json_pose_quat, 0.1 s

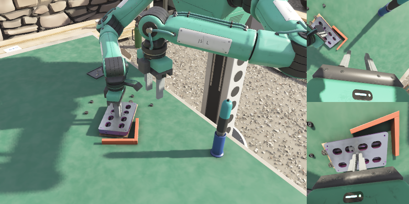R 570 65 806, 0 1 -100, 69 73 0, 7. L 561 301 1041, -1 -1 -100, 0 100 -1, 44. Base. Camera 975 887 1527, -46 -66 -59, -82 57 0
{"right": {"position": [0.570, 0.065, 0.806], "rotation": [0.001, -0.369, -0.929, -0.003], "gripper": 0.007}, "left": {"position": [0.561, 0.301, 1.041], "rotation": [0.003, 0.002, -1.000, 0.003], "gripper": 0.044}, "base": [0.000, 0.000, 0.000]}

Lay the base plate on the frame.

{"right": {"position": [0.570, 0.066, 0.806], "rotation": [0.001, -0.369, -0.929, -0.002], "gripper": 0.026}, "left": {"position": [0.561, 0.302, 1.041]}}
